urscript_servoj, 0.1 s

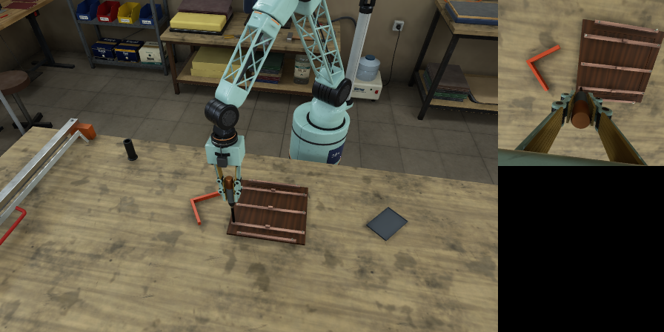R joints 82 29 110 13 37 -42, 174 -711 164, 15 -6 -99, 76 64 8, 30. Torso joints 10. Base. Camera 856 -1169 1120, -56 45 -70, 63 78 0
servoj([1.4354, 0.5105, 1.9175, 0.2344, 0.6516, -0.7411])
rq_move(212)
set_torso([0.010])
set_base([0.000, 0.000, 0.0000])

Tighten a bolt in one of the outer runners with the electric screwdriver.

servoj([1.3894, 0.5240, 1.8747, 0.1123, 0.7001, -0.5976])
rq_move(255)
